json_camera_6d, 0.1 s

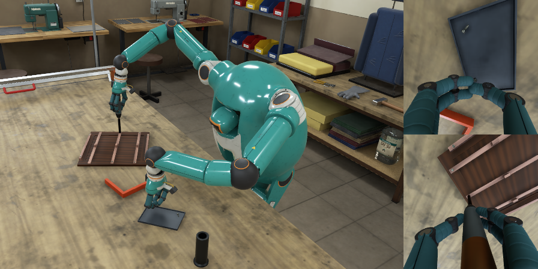R -406 -126 1793, -15 88 45, -38 37 -85, 19, tips 0 -18 143, 12 17 145, -12 19 145. L -167 255 1344, -7 77 63, -51 51 -69, 0, tips 0 5 129, 12 -4 130, -12 -4 130. Base. Camera 890, 5 -88 -47
{"right": {"position": [-0.406, -0.126, 1.793], "rotation": [0.910, 0.304, -0.282, -0.384, 0.366, -0.847], "gripper": 0.019, "thumb": [0.000, -0.018, 0.143], "index": [0.012, 0.017, 0.145], "middle": [-0.012, 0.019, 0.145]}, "left": {"position": [-0.167, 0.255, 1.344], "rotation": [0.855, 0.373, -0.359, -0.513, 0.513, -0.688], "gripper": 0.000, "thumb": [0.000, 0.005, 0.129], "index": [0.012, -0.004, 0.130], "middle": [-0.012, -0.004, 0.130]}, "base": [0.000, 0.000, 0.000]}

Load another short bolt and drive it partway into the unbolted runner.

{"right": {"position": [-0.406, -0.115, 1.800], "rotation": [0.911, 0.298, -0.285, -0.385, 0.365, -0.848], "gripper": 0.004, "thumb": [0.000, 0.009, 0.129], "index": [0.012, -0.005, 0.135], "middle": [-0.012, -0.003, 0.136]}, "left": {"position": [-0.168, 0.255, 1.345], "rotation": [0.856, 0.371, -0.361, -0.513, 0.514, -0.688], "gripper": 0.000, "thumb": [0.000, 0.004, 0.128], "index": [0.012, -0.003, 0.130], "middle": [-0.012, -0.002, 0.129]}, "base": [0.000, 0.000, 0.000]}
